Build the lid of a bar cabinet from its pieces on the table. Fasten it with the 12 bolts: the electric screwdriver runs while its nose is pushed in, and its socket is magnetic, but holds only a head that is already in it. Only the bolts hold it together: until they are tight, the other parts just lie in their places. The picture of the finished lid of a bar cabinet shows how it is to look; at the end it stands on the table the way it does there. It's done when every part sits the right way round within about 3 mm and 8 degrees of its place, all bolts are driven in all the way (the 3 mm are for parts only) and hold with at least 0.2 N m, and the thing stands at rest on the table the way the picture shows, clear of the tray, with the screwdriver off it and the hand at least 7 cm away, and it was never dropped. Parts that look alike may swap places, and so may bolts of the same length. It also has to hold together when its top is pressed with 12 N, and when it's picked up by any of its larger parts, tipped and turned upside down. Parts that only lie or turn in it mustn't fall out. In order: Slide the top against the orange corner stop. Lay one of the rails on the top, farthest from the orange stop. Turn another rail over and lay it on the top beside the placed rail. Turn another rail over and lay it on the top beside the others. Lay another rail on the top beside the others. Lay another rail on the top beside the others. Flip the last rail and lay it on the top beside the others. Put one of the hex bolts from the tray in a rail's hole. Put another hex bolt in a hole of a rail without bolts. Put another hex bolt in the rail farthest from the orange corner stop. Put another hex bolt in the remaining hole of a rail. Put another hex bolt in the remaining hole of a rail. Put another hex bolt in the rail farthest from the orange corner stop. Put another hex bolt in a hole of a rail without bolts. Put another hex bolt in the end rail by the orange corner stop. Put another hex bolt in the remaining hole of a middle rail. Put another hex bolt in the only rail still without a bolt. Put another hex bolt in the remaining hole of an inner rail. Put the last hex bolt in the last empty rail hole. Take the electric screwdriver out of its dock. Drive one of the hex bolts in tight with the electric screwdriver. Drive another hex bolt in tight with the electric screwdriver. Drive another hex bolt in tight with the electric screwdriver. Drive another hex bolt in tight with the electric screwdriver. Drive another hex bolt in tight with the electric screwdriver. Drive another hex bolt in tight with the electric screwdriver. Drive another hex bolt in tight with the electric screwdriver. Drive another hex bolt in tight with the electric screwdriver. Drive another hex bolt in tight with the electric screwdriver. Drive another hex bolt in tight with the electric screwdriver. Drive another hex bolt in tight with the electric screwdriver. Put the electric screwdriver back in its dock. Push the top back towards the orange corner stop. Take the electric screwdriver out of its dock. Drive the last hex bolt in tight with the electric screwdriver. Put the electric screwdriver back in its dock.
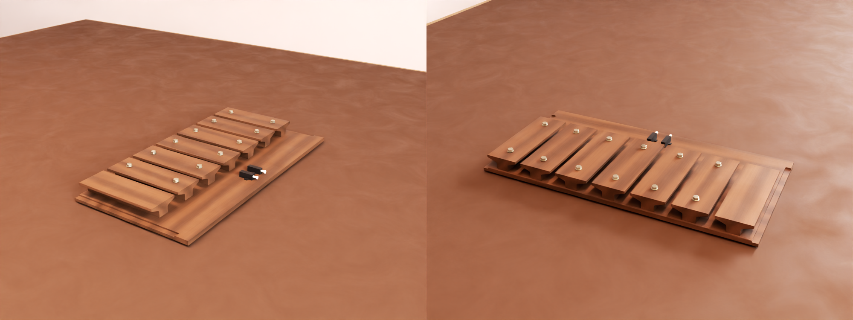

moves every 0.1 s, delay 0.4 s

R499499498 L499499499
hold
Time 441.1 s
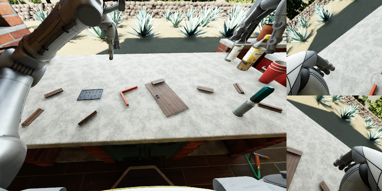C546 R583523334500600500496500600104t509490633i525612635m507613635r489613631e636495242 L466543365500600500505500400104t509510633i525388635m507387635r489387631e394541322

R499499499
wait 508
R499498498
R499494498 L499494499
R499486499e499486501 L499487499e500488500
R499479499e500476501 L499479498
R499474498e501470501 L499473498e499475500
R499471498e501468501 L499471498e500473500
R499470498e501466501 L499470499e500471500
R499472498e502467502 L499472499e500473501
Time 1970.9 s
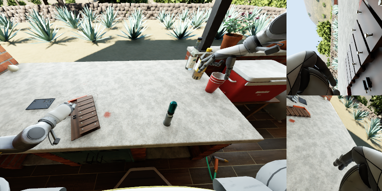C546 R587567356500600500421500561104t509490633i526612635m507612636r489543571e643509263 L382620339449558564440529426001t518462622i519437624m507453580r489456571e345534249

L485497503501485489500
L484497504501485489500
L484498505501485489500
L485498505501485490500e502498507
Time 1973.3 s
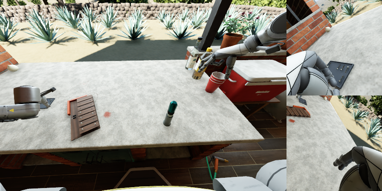C546 R587567356500600500421500562104t509490633i526612635m507612636r489543571e643509263 L340621349487598512587518454000t518461622i519437624m507453580r489456571e347530255

L483502503501485490500
L483503503501485489500
L484504502501485490500
L487509501501487492500
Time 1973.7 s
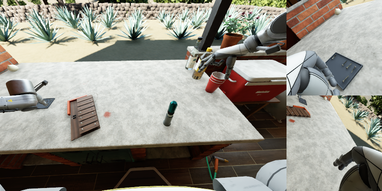C546 R587567356500600500421500562104t509490633i526612635m507612636r489543571e643509263 L334622350499599512596504472000t518461622i519437624m507453580r489456571e348530257

L491514501501491494500
L494515500500495496500
L498513499e503504510
L500507499
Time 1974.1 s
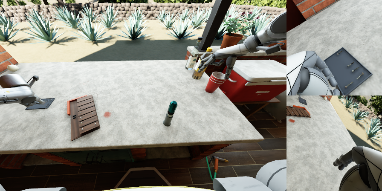C546 R587567356500600500421500562104t509490633i526612635m507612636r489543571e643509263 L326624352514598515599486498000t518461622i519437624m507453580r489456571e348532261

L501501499
hold
hold
hold
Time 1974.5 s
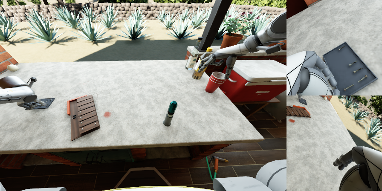C546 R587566356500600500421500561104t509490633i526612635m507612636r489543571e643509263 L324630352520597517598479507000t518461622i519437624m507453580r489456571e349534265

hold
hold
hold
hold
hold
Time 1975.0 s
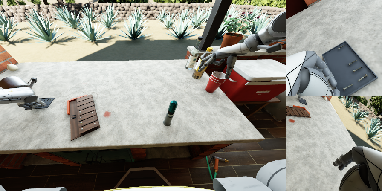C546 R587566356500600500421500562104t509490633i526612635m507612636r489543571e643509263 L324630352519597517598480507000t518461622i519437624m507453580r489456571e349533265

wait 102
L500500502
L500502505
L500505509
L500508511
L500507508
L500504503
L500502500
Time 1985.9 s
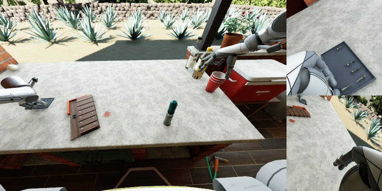C546 R587566356500600500421500562104t509490633i526612635m507612636r489543571e643509263 L324631354519597517598479507000t518461622i519437624m507453580r489456571e349534267

L501501499
L501501499
hold
hold
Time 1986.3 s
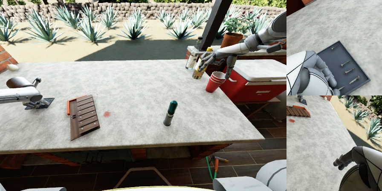C546 R587566356500600500421500562104t509490633i526612635m507612636r489543571e643509263 L323634357519597517598479507000t518461622i519437624m507453580r489456571e351536270

Lt500498500i500502500
Lt501496500i501504500
Lt501496500
Lt500496500i500504500
Lt500499500i499499500
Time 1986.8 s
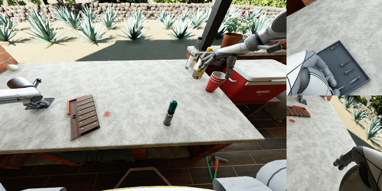C546 R587566356500600500421500562104t509490633i526612635m507612636r489543571e643509263 L323635357519597517598480507000t518461622i519438623m507453580r489456571e350537271

Lt500497499i500502499m500500499r500500499
Lt500497499i500502499m500500497r500500497
Lm500500496
Lm500500496r500500497
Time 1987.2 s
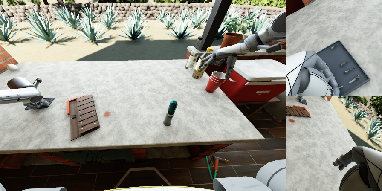C546 R587566356500600500421500562104t509490633i526612635m507612636r489543571e643509263 L323635357519597517598480507000t518458622i520442623m507453580r489456571e350537271

Lm500500497r500500497
Lm500500497
Lm500499498r500499498
hold
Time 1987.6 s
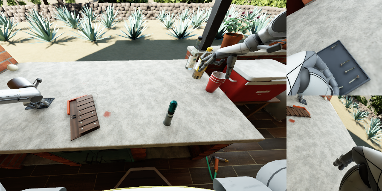C546 R587566356500600500421500561104t509490633i526612635m507612636r489543571e643509263 L323635357519597517598480507000t519456622i520444623m507453578r489456569e350537271

Lr500499499
hold
hold
hold
hold
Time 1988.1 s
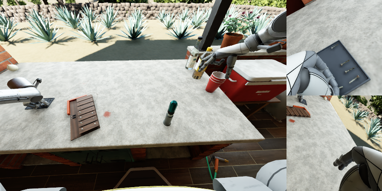C546 R587566356500600500421500562104t509490633i526612635m507612636r489543571e643509263 L323635357519597517598480507000t519456622i520444623m507453573r489456565e350537271

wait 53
L500496500i500501500
L501491500
L504483500500502501500m500500501r500500501
L507478500499505503500t500499500
L513478501498510504500m500500502
L519483502497514505500r500501501
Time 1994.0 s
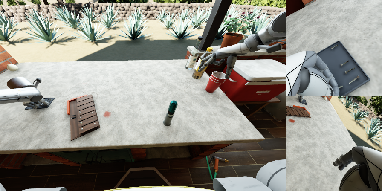C546 R587566356500600500421500562104t509490633i526612635m507612636r489543571e643509263 L323634357519597517598480507000t519456622i520443623m507452573r489455565e351537271

L523486503497516507500
L524489502497516508500r500500501
L525490502497516508500m499500501r500500501
L525491503497516507500
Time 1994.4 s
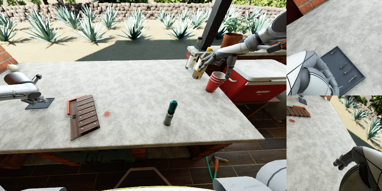C546 R587566356500600500421500562104t509490633i526612635m507612636r489543571e643509263 L327627358517598514599483499000t519456622i520443623m507453574r489455566e350533268

L524492503496516507500e502496505
L524493502496516508500
L524493502497516509500
L524493502496516509500
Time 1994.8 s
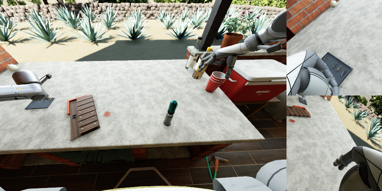C546 R587566356500600500421500562104t509490633i526612635m507612636r489543571e643509263 L338621359506600506596496473000t519456622i520443623m507453575r489456567e350531267

L523494503496516509500
L523496503496515509500
L523497502496515509500
L523497502496515509500e505499511
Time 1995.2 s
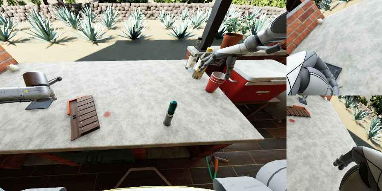C546 R587567356500600500421500561104t509490633i526612635m507612636r489543571e643509263 L348619360494600500586506450000t519456622i520443623m506453575r489456567e350531268

L523497502496515510500
L523496502496515510500
L522498502496515510500
L522499501496514511500
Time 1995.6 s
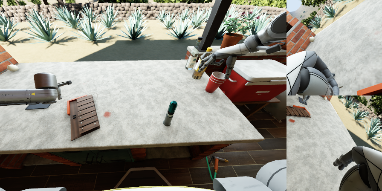C546 R587566356500600500421500562104t509490633i526612635m507612636r489543571e643509263 L356617361481598497573512433000t519456622i520443623m506453575r489456567e351531271

L523500501496514511500
L523500502496514511500
L522500501496514511500e508501516
L521500501496514511500
